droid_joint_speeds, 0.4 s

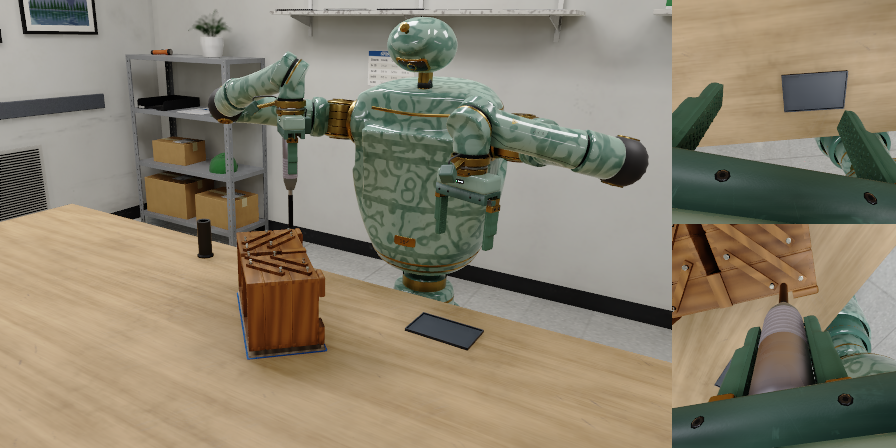R joints 108 47 -72 122 -123 137 72, 390 -190 332, 0 0 -100, -71 -70 0, 35. L joints 101 53 -76 112 143 -130 87, 454 249 273, -1 0 -100, -34 -94 0, 100. Torso joints 283. Base. Camera 1439 567 626, -81 -49 -32, -52 85 2

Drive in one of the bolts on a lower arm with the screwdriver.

[-0.01, -0.10, -0.03, -0.10, -0.04, -0.03, 0.01, 0.77, 0.00, 0.00, 0.00, 0.00, 0.00, 0.00, 0.00, 0.09, 0.000, 0.000, 0.000, 0.000]
